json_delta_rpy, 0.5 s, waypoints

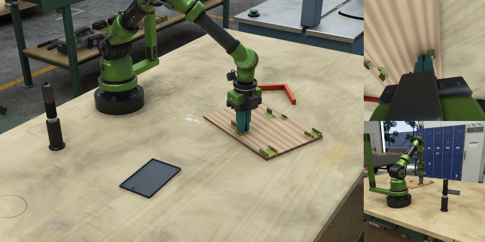R 448 65 784, 0 0 -100, -36 -93 0, 6. Camera 1064 -1059 1503, -53 70 -48, 80 59 -2

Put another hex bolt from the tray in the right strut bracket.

{"arm": {"grip": 0.22}}
